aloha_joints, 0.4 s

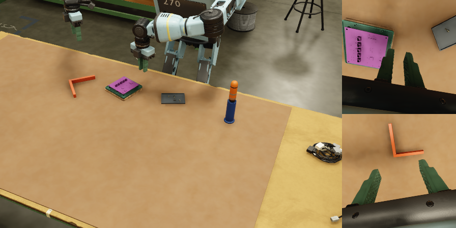R joints 105 55 -73 94 -93 102 -103, 519 -349 274, 1 0 -100, 64 77 1, 66. L joints 107 5 -100 87 -95 80 -115, 451 -47 133, 1 0 -100, 30 95 0, 18. Torso joints 451. Base. Camera 1852 683 1161, -71 -30 -64, -40 92 2
[1.863, 0.081, -1.738, 1.518, -1.652, 1.391, -2.001, 0.16, 1.837, 0.963, -1.266, 1.635, -1.615, 1.785, -1.793, 0.60, 0.451, 0.000, 0.000, 0.000]

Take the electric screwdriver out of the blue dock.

[1.863, 0.082, -1.738, 1.518, -1.652, 1.391, -2.002, 0.16, 1.838, 0.962, -1.266, 1.635, -1.615, 1.786, -1.793, 0.60, 0.451, -0.001, 0.065, 0.000]
